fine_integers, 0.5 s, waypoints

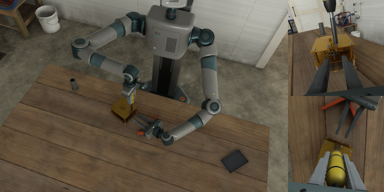R 539 -88 222, 0 -1 -100, 98 -18 0, 31. L 566 -42 67, -40 -89 -22, -91 41 0, 30. Base. Camera 1307 218 1468, -54 -16 -82, -32 95 2
53942,-8829,22224,24093,20132,-95,3099,56647,-4247,6675,10181,-15717,8058,3020,0,0,0

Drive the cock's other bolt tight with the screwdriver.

53951,-8833,21977,24087,20123,-103,0,56640,-4247,6681,10179,-15718,8061,3020,2,-3,3
